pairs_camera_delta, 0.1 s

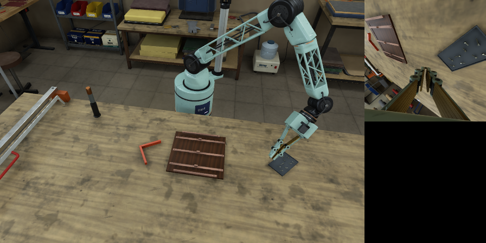R 479 173 1266, -59 78 22, 81 59 7, 6. Base. Camera 1120, 0 -71 -70

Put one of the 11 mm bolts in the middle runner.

position x=-24 y=+1 z=-4 rotation rx=+8.5 ry=-2.9 rz=-2.8 grip=-2
